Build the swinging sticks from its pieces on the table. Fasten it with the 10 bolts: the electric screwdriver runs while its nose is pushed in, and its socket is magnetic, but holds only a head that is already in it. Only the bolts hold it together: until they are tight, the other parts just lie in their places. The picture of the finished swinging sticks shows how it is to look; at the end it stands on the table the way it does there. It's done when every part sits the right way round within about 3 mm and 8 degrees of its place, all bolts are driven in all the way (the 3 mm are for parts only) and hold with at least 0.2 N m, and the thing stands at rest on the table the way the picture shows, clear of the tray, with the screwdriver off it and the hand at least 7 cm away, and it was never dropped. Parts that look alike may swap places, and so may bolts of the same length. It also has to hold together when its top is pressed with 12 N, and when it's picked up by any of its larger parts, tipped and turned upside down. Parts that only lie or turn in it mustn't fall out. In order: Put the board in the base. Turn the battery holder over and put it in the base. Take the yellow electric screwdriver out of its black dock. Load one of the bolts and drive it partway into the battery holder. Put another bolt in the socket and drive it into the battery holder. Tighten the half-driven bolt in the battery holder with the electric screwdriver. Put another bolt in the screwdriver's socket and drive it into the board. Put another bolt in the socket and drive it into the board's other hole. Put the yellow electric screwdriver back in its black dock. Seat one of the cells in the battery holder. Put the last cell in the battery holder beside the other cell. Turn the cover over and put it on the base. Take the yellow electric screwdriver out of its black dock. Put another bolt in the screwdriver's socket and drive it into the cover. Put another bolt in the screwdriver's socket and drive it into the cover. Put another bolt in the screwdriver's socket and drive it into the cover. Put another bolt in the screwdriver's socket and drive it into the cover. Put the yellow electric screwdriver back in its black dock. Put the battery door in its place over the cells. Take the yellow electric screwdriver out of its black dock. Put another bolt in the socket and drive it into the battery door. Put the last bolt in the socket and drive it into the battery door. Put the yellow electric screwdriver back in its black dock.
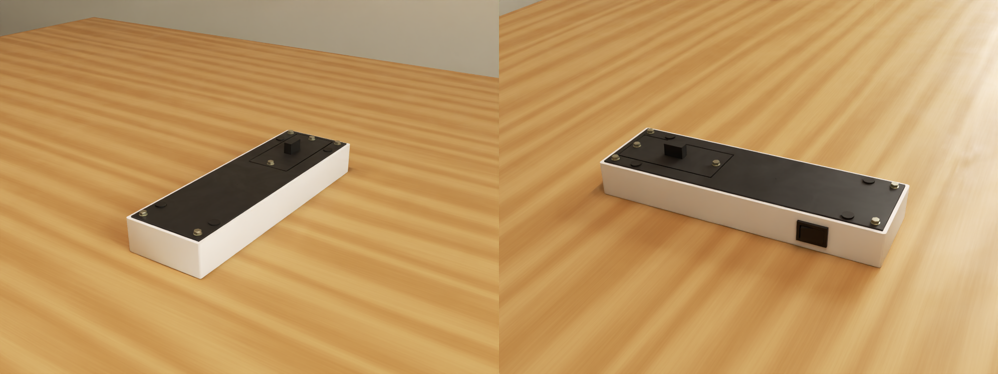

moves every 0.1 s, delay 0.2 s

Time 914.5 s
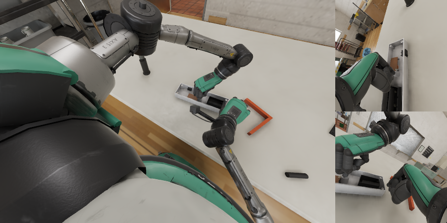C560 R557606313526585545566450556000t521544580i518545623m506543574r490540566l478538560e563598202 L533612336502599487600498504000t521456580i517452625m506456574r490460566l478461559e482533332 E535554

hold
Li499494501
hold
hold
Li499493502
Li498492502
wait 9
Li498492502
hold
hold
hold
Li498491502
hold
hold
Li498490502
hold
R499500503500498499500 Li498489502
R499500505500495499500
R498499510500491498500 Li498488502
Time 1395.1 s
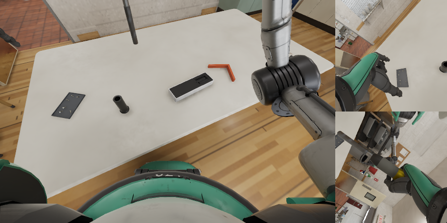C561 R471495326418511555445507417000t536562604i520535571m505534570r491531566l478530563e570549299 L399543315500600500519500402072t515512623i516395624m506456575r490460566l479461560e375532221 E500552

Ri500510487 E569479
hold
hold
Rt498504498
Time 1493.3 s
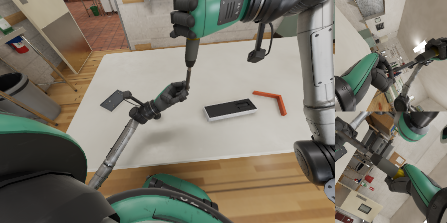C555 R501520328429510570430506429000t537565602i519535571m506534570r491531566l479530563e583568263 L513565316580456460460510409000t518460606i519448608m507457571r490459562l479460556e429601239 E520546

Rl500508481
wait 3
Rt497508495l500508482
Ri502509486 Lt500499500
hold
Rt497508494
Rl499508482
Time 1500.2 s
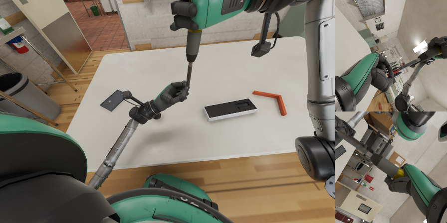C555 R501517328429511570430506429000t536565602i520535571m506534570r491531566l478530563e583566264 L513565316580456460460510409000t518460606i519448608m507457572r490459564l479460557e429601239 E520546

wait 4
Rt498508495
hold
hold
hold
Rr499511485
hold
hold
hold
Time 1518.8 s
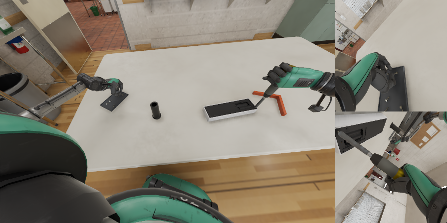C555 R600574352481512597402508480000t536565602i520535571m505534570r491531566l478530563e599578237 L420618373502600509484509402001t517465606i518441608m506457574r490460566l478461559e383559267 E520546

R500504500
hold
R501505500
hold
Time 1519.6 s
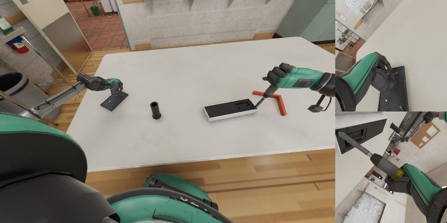C555 R600574352481512597402507480000t536565602i520535571m505534570r491531566l478530563e599578237 L420618373502600509484509402001t517465606i518441608m506457574r490460566l478461559e383559267 E520546

hold
hold
R500504500
hold
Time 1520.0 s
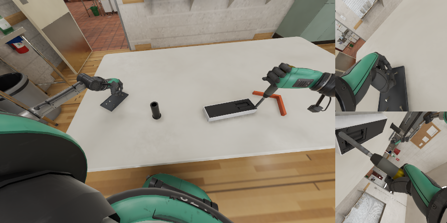C555 R599574352481512597402508480000t536565602i520535571m505534570r491531566l478530563e599578237 L420618373502600509484509402001t517465606i518441608m506457574r490460566l478461559e383559267 E520546

Re476514513
hold
R499508502i502509486
R498509503
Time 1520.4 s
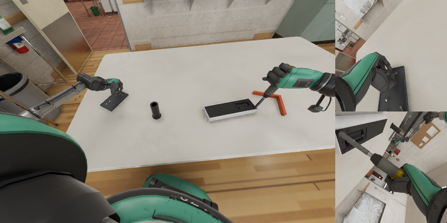C555 R600574352481512597402508480000t536565602i520535571m505534570r491531566l478530563e597579239 L420618373502600509484509402001t517465606i518441608m506457574r490460566l478461559e383559267 E520546

R498511503
R497513503
R497514504
R497515504
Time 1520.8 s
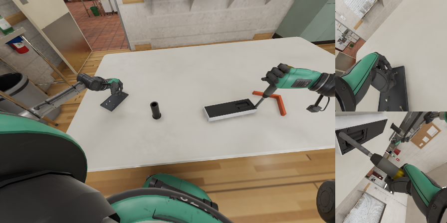C554 R599575352481513597402508480000t537565602i520535571m505534570r491531566l478530563e594581241 L420618373502600509484509402001t517465606i518441608m506457574r490460566l478461559e383559268 E520546

R498515503
R499516503
Rm500511486
hold
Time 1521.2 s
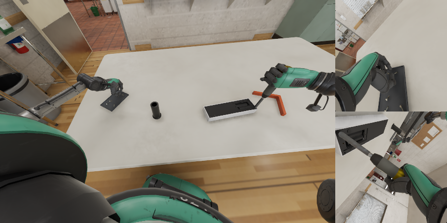C554 R599576353481515597402509480000t537565602i520535571m505534570r491531566l478530563e594580242 L420618373502600509484509402001t517465606i518441608m506457574r490460566l478461559e383560268 E520546

hold
hold
Rr499512485
hold
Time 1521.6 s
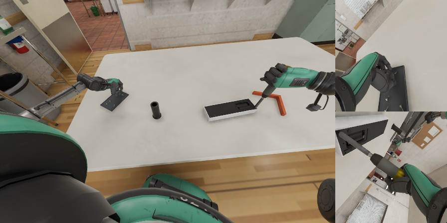C554 R599576354482516597402509480000t537565602i520535571m506534570r491531566l478530563e594580242 L420618373502600509484509402001t517465606i518441608m506457574r490460566l478461559e383560268 E520546

hold
R499515501e486511501
hold
R498515502
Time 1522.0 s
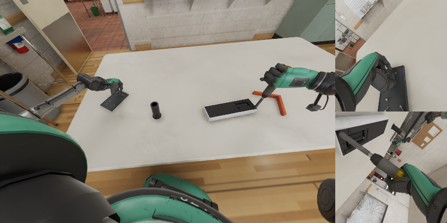C554 R599576354482516597402509480000t537565602i520535571m506534570r491531566l478530563e594580242 L420618373502600509484509402001t517465606i518441608m506457574r490460566l478461559e383560268 E520546

R499516502m500511487
hold
Ri502510487
hold
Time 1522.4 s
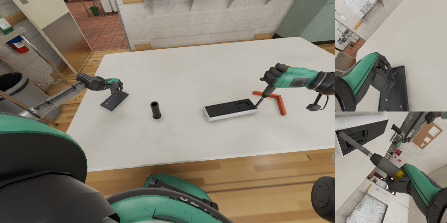C554 R599576354482516597402509480000t537565602i520535571m506534570r491531566l478530563e592581243 L420618373502600509484509402001t517465606i518441608m506457574r490460566l478461559e383559268 E520546

hold
hold
hold
hold
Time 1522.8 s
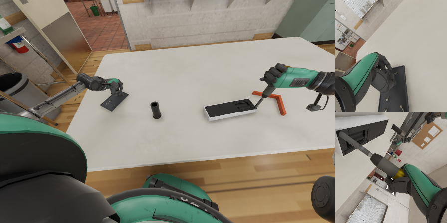C554 R599576354481516597402509480000t537565602i520535571m506534570r491531566l478530563e592581244 L420618373502600509484509402001t517465606i518441608m506457574r490460566l478461559e383559268 E520546

hold
hold
Rt497507496
hold
hold
hold
hold
Rm499511486
hold
hold
hold
hold
hold
hold
hold
hold
hold
Rm500511487
hold
hold
hold
hold
hold
hold
hold
Rt498507496
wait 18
Rm500511487
Rt497508495
hold
hold
Ri501509486
hold
hold
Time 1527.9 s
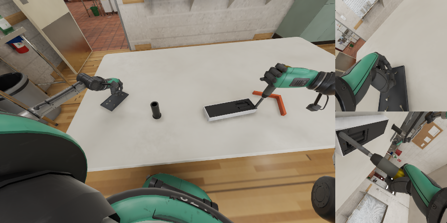C554 R599576354482516597402509480000t536565602i520535571m506534570r491531566l478530563e592581243 L420618373502600509484509402001t517465606i518441608m506457574r490460566l478461559e383559268 E520546

hold
hold
Rt497507496
hold
hold
Ri502509487
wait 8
Rt498507495
hold
hold
Rt498507496
hold
hold
Ri502509487
hold
R499515501 L501502502499498500500
R499514501 L501503502499494500500
R500512500 L501505501498490500500
R501511499 L502507500497487501500
R501509499 L501509500496486501500
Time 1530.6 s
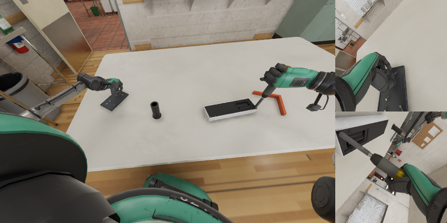C554 R599576354482516597402509480000t536565602i520535571m506534570r491531566l478530563e592581243 L420618373502600508488509401001t517465606i518441608m506457574r490460566l478461559e384560268 E520546

R501507498 L501509500497488500500t500502500i500498500
R501506498 L501508500498492500500
R501504498m500511486 L501506500
R501503498 L500504500
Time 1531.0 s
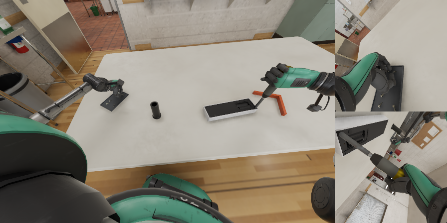C555 R599576353481515597402509480000t536565602i520535571m506534570r491531566l478530563e592581242 L420621372500600505503505400001t517465606i518441608m506457574r490460566l478461559e386565268 E520546

R501501498
R501501498
R500500497502500500500
R496501497502500497500
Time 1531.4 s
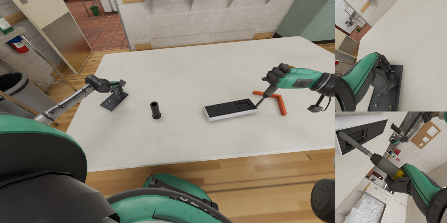C555 R599575352481513597402508480000t537565602i520535571m506534570r491531566l478530563e592582241 L420623372500600504508504400004t517467606i518439608m506457574r490460566l478461559e387566268 E520546

R491502497502500493500
R487503497502500491500
R485504496502500490500t497506496
R485505496502500489500
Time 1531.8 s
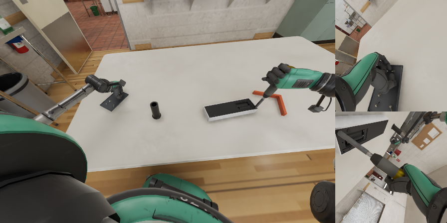C555 R598574351482511598403511480000t537566602i520535571m506534570r491531566l478530563e591583240 L420623372500600504508504400004t517467606i518439608m506457574r490460566l478461559e387566268 E520546

R485506496502500489500
R485506496502500489500
R485507496502500488500
R486507497502500489500
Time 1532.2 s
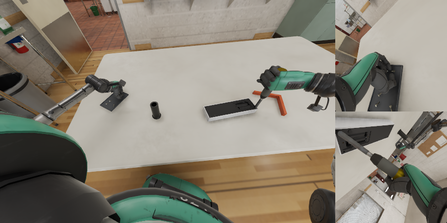C555 R592575349484511598405527481000t536566601i520535571m506534570r491531566l478530563e590586236 L420623372500600504508504400004t517467606i518439608m506457574r490460566l478461559e387566268 E520546

R487507497502500490500i502509486
R491506498501499493500t498506497
R496504498500499496500
Rr498512485
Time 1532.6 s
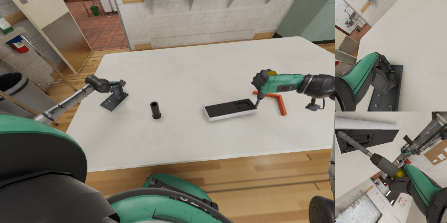C555 R586576348485510598410541483000t536566601i520535571m506534570r491531566l478530563e590588233 L420623372500600504508504400004t517467606i518439608m506457574r490460566l478461559e387566268 E520546

R501502499m499511487
R501501500
R501499500
R501496500
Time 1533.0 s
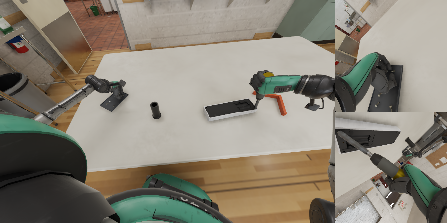C555 R585576348485510598412544482000t537565602i520535571m506534570r491531566l478530563e590588232 L420623372500600504508504400004t517467606i518439608m506457574r490460566l478461559e387566268 E520546

R501492499
R500482499
R499474499500500499500
R499473500l499508482
